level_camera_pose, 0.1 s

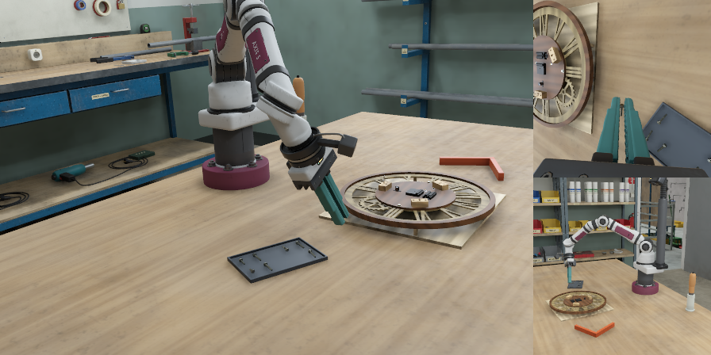R 107 363 863, 40 88 25, -54 45 -71, 6. Camera 428, -2 31 95, 100 6 0
R527591466540588525446545429006

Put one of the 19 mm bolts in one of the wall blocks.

R531589469550582529460551424000
